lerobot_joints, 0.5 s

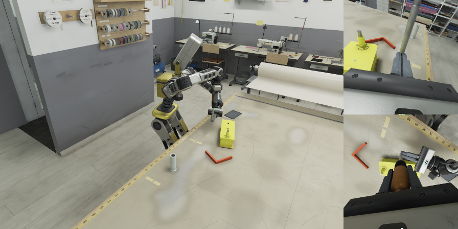R joints 132 42 -107 110 -57 91 37, 371 -157 312, 1 1 -100, -45 89 0, 33. L joints 53 25 -79 103 -74 21 -50, 372 -145 141, 0 -98 -21, -100 0 -1, 2. Torso joints 356. Base. Camera 639 -1623 982, -33 81 -48, 93 38 1
{"right_j1.pos": 132.3, "right_j2.pos": 42.2, "right_j3.pos": -107.4, "right_j4.pos": 110.2, "right_j5.pos": -57.3, "right_j6.pos": 91.1, "right_j7.pos": 36.9, "right_grip.pos": 30, "left_j1.pos": 53.5, "left_j2.pos": 25.0, "left_j3.pos": -78.8, "left_j4.pos": 102.6, "left_j5.pos": -74.3, "left_j6.pos": 21.3, "left_j7.pos": -50.4, "left_grip.pos": 1, "t1.pos": 356.5, "forward.pos": 0.0, "left.pos": 0.0, "turn_left.pos": 0.0}

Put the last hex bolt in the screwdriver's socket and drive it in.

{"right_j1.pos": 127.8, "right_j2.pos": 43.0, "right_j3.pos": -101.7, "right_j4.pos": 109.9, "right_j5.pos": -59.4, "right_j6.pos": 94.3, "right_j7.pos": 5.8, "right_grip.pos": 0, "left_j1.pos": 53.6, "left_j2.pos": 25.0, "left_j3.pos": -78.8, "left_j4.pos": 102.7, "left_j5.pos": -74.3, "left_j6.pos": 21.2, "left_j7.pos": -50.2, "left_grip.pos": 0, "t1.pos": 355.7, "forward.pos": 0.0, "left.pos": 0.0, "turn_left.pos": 0.0}
